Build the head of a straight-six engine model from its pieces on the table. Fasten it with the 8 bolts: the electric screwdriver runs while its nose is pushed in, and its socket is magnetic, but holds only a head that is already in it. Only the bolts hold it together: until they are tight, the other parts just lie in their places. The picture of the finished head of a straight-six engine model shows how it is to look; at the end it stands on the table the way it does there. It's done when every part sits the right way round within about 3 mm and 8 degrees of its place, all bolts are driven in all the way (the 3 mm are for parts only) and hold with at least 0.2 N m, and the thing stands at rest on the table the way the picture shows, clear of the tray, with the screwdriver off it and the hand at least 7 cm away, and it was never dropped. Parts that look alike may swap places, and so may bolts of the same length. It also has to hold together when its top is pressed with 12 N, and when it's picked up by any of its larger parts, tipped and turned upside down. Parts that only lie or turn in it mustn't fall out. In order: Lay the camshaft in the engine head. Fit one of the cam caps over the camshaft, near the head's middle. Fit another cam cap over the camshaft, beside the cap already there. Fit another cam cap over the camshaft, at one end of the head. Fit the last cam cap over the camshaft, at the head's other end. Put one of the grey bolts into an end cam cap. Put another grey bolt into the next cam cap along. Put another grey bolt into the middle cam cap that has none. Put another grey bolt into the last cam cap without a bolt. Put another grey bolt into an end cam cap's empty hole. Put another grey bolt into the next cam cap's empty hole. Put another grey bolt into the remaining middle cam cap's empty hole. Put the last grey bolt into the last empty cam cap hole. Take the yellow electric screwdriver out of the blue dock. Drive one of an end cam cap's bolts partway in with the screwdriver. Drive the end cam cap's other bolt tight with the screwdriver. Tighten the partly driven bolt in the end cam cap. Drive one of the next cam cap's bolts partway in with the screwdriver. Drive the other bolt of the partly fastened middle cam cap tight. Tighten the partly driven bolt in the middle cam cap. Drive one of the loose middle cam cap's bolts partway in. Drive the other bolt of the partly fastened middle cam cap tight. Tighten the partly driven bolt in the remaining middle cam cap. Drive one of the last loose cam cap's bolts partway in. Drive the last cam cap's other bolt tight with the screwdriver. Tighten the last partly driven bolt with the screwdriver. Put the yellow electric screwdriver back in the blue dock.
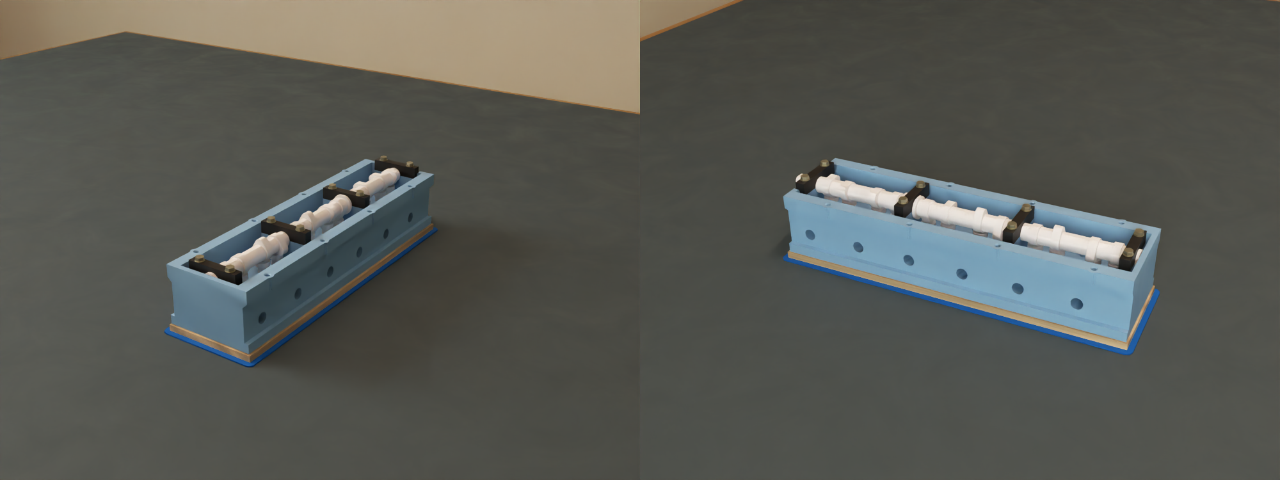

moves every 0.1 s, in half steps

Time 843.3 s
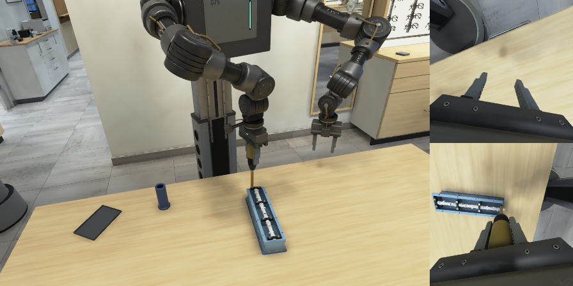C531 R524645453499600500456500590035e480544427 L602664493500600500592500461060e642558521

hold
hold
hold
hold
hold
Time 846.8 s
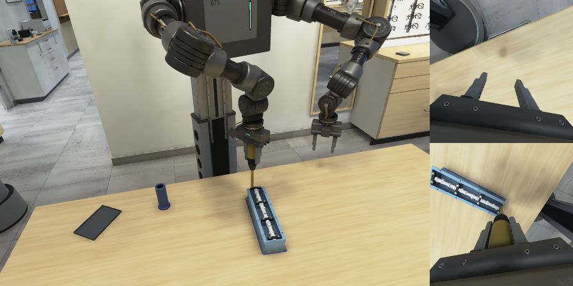C531 R524645453500600500428500570035e481542427 L602664493500600500592500461060e642558521

R497506503
hold
R499506502
R500506500
R500506500
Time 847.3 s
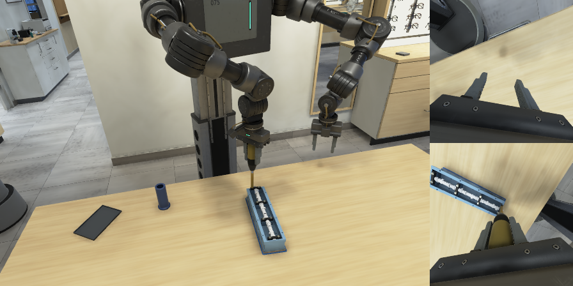C531 R524646453500600500428500570035e481542427 L602664493500600500592500461060e642558521

hold
R499504502500500500500
hold
hold
R500504500
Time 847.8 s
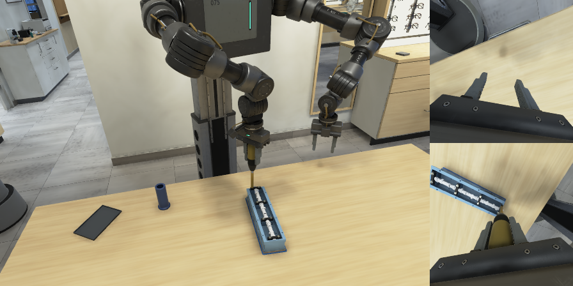C531 R524646454500600499428500570035e481542427 L602664493500600500592500461060e642558521

hold
hold
hold
R498504499
hold
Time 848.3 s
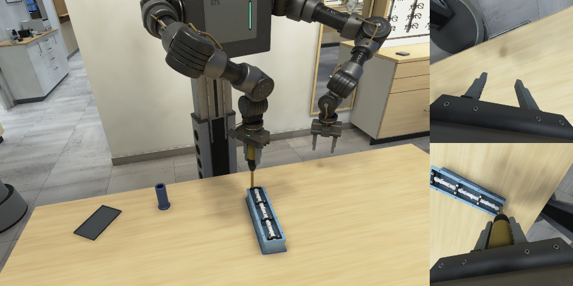C531 R524646453500600500428500569035e481542427 L602664493500600500592500461060e642558521

hold
hold
R500506500
hold
hold
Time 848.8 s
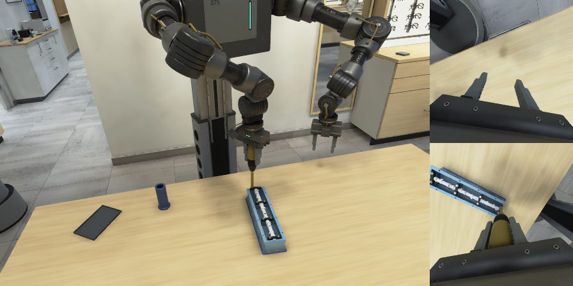C531 R524646453500600500428500569035e481543427 L602664493500600500592500461060e642558521

hold
hold
hold
hold
hold
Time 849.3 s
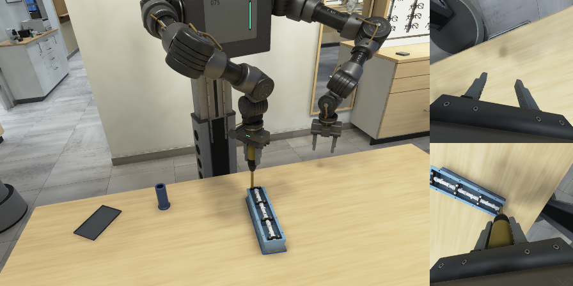C531 R524646453500600500428500569035e481543427 L602664493500600500592500461060e642558521

R500506500
hold
hold
hold
hold
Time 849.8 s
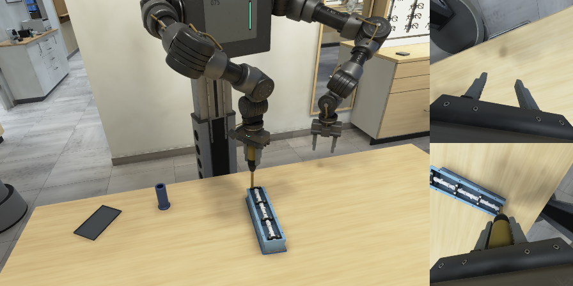C531 R524647453500600500428500569035e481543427 L602664493500600500592500461060e642558521

hold
hold
hold
hold
R500506500
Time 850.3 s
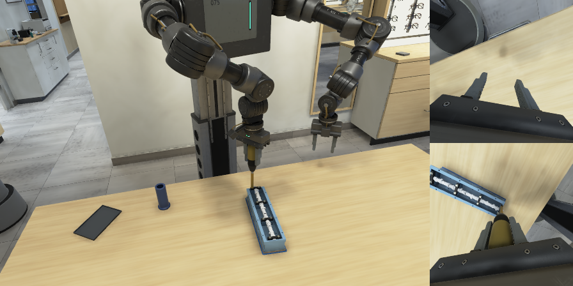C531 R524647453500600500428500569035e481543427 L602664493500600500592500461060e642558521

hold
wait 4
R500502500
R499500502
R499498502
hold
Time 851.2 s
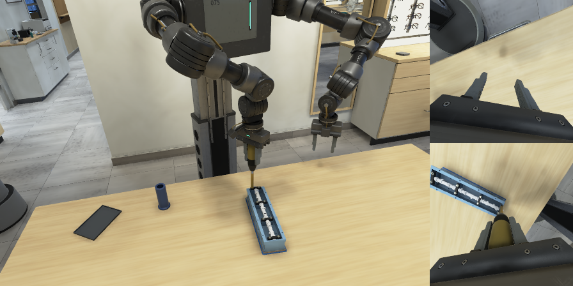C531 R524646454500600499428500569035e481543427 L602664493500600500592500461060e642558521

R500500500
hold
hold
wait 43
R500498500
hold
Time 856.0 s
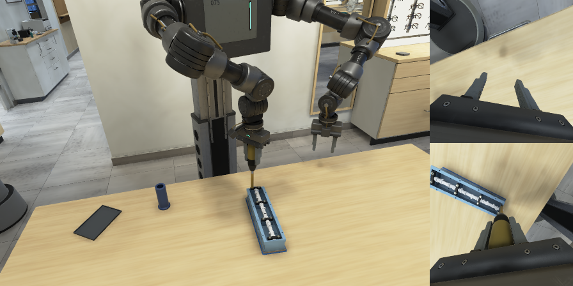C531 R524646454500600500428500570035e481543427 L602664493500600500592500461060e642558521

R500494500
R500488500
R500482500
R499476502
R499478504
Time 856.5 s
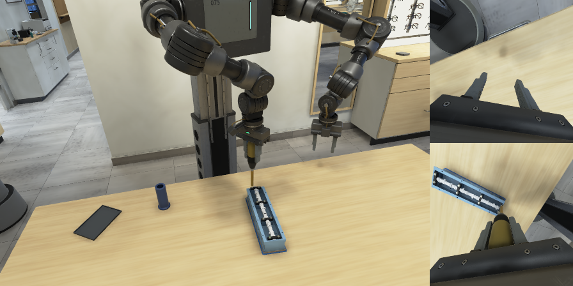C531 R524643454500600500428500569035e481541426 L602664493500600500592500461060e642558521

R496478501
R488478498500502500500
R477478498500506500500
R460480499500510500500
R445484500500512500500
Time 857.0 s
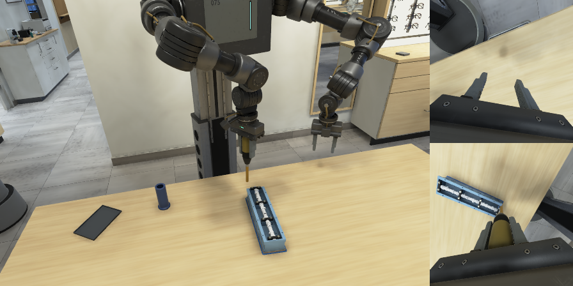C531 R518638453500600500432500573035e476537424 L602664492500600500592500461060e642558521

R429484496500516500500e442486484
R417484496502518501500
R410484498502520501500
R407486499499522502500
R406488497499522502500e413488493
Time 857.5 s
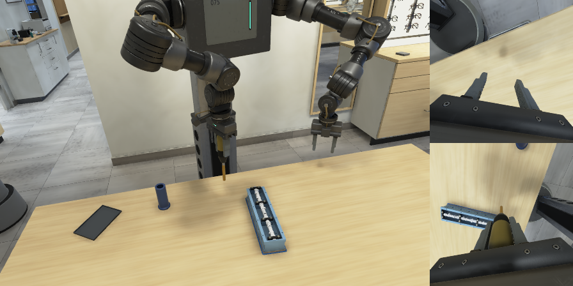C531 R495634452500600500446500584035e457534420 L602664492500600500592500461060e642558521

R404488496500522500500
R404488496500522500500
R401490497500522500500
R405488494500522500500e395486514
R410488496502522501500e388496522
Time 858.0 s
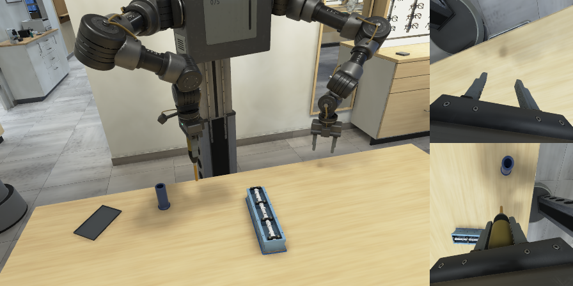C531 R470632451500600500464500593035e429532421 L601665492500600500592500461060e642558521

R412486497501522503500 Le500500500
R411484498499520502500e383498544
R407488499500520500500
R409494500500520500500
R423494501500518500500
